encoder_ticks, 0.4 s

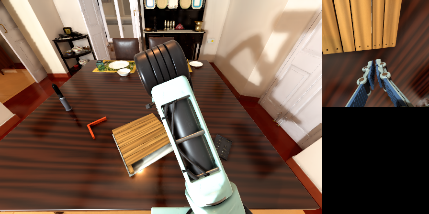R joints -35 40 -27 99 24 26 40, 623 128 99, 35 -1 -94, 65 72 24, 6. Torso joints 304. Base. Camera 5 135 689, 75 -1 -66, -1 -100 0
1653,2498,1743,3176,2322,2344,2506,6,304,0,0,2048

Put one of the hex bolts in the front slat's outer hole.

1535,2614,1663,2987,2214,2490,2578,5,304,0,0,2048
